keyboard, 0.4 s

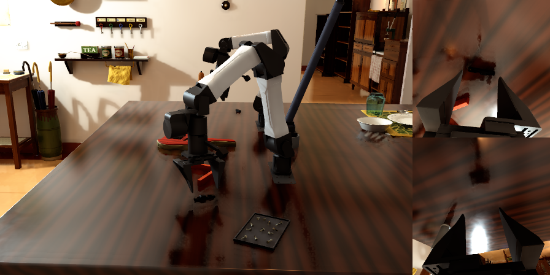R 92 375 1948, -18 98 4, -21 0 -98, 72. L -1 464 1079, 4 100 -9, -92 0 -38, 75. Camera 1262, 0 28 96, 100 -1 0

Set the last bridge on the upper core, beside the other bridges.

L> a2 f1 s1 j1
